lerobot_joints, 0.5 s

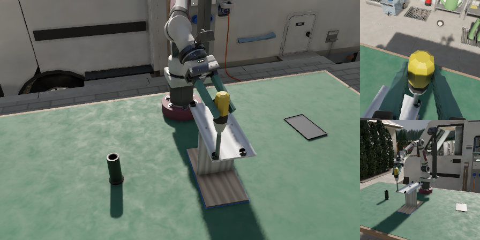R joints 17 11 106 64 33 83, 532 -51 348, 82 22 -53, 25 -97 -1, 33. Camera 1079 -308 745, -78 22 -58, 27 96 0
{"j1.pos": 17.5, "j2.pos": 11.1, "j3.pos": 106.2, "j4.pos": 64.1, "j5.pos": 33.3, "j6.pos": 83.4, "grip.pos": 41}

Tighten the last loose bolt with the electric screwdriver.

{"j1.pos": 17.5, "j2.pos": 11.4, "j3.pos": 106.4, "j4.pos": 64.0, "j5.pos": 33.4, "j6.pos": 83.3, "grip.pos": 0}
